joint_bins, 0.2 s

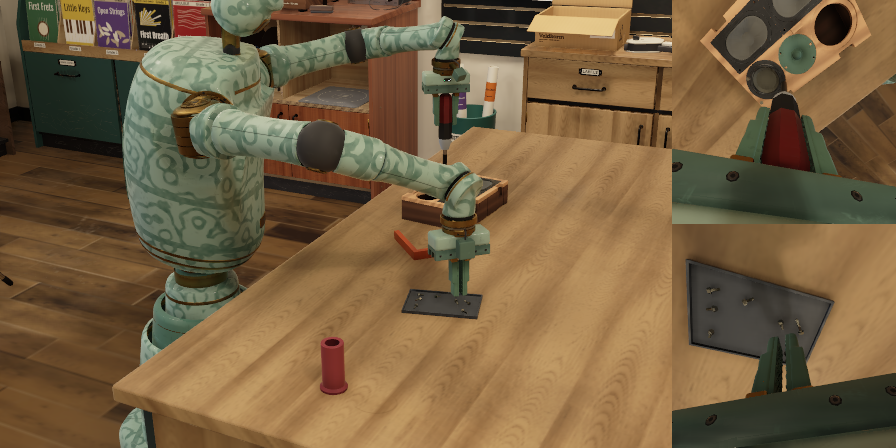R joints 110 37 -122 74 123 -78 124, 608 -305 40, 2 -5 -100, 93 36 0, 6. L joints 108 46 -83 86 137 -125 4, 572 288 213, 0 0 -100, -99 -17 0, 31. Torso joints 228. Base. Camera 593 -1972 855, -12 92 -38, 99 12 -3

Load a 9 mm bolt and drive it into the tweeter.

124 127 128 128 124 133 128 19 128 128 128 128 128 128 128 42 128 128 128 128
